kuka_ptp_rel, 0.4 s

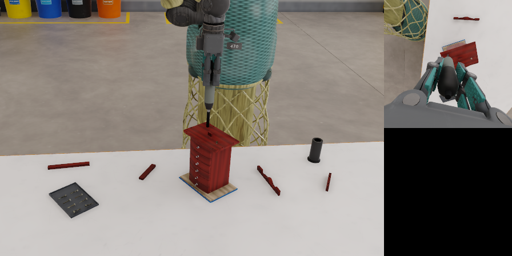R joints 146 25 38 118 132 57 139, 613 -89 366, 0 0 -100, 99 13 0, 30. Torso joints 668. Base. Camera 1823 -93 854, -87 -4 -49, -6 100 3

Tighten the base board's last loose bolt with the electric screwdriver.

PTP_REL {A1 0.68, A2 0.29, A3 0.38, A4 -0.27, A5 0.61, A6 0.98, A7 -0.38}
GRIP(20.4)
